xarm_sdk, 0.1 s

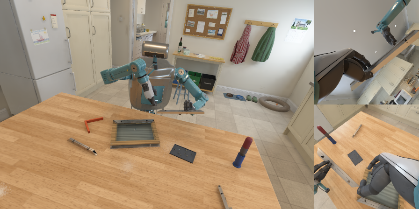R 610 -97 1066, -36 60 -71, 84 -13 -53, 25, tips 17 19 107, 17 74 107, 7 43 75. L 630 104 987, 88 -48 -2, 10 22 -97, 8, tips 15 -36 124, 24 -59 125, 6 -59 125. Base. Camera 1419 -347 1501, -83 27 -48, 25 96 10
right.set_servo_cartesian([609.8, -97.1, 1066.1, -143.4, -27.3, 62.2])
right.set_gripper_position(221)
right.move_thumb(16.7, 18.9, 106.7)
right.move_index(16.7, 74.3, 107.3)
right.move_middle(6.5, 43.3, 74.6)
left.set_servo_cartesian([630.1, 103.9, 987.2, -90.9, 13.8, -118.9])
left.set_gripper_position(75)
left.move_thumb(15.0, -35.6, 124.4)
left.move_index(24.0, -58.9, 125.0)
left.move_middle(6.1, -59.2, 125.0)
base.move(0.0, 0.0, 0.0)

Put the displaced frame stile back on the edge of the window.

right.set_servo_cartesian([609.9, -97.1, 1066.1, -143.4, -27.3, 62.2])
right.set_gripper_position(223)
right.move_thumb(16.6, 18.8, 106.7)
right.move_index(16.7, 74.5, 107.3)
right.move_middle(6.5, 43.4, 74.7)
left.set_servo_cartesian([629.7, 88.9, 1006.1, -92.8, 15.2, -119.1])
left.set_gripper_position(0)
left.move_thumb(17.7, -56.4, 116.4)
left.move_index(22.1, -49.9, 121.8)
left.move_middle(5.5, -50.0, 120.9)
